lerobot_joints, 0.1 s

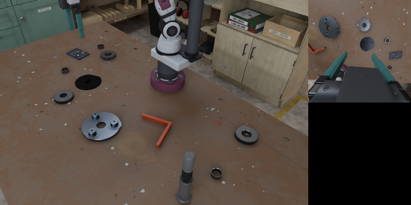R joints 30 14 87 -28 94 -56, 331 -190 307, 0 0 -100, -5 -100 0, 79. Camera 737 746 758, -50 -57 -65, -75 66 0
{"j1.pos": 30.0, "j2.pos": 13.9, "j3.pos": 87.2, "j4.pos": -28.2, "j5.pos": 94.4, "j6.pos": -55.6, "grip.pos": 99}

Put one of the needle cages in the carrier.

{"j1.pos": 32.9, "j2.pos": 17.0, "j3.pos": 87.8, "j4.pos": -26.2, "j5.pos": 89.5, "j6.pos": -43.5, "grip.pos": 68}
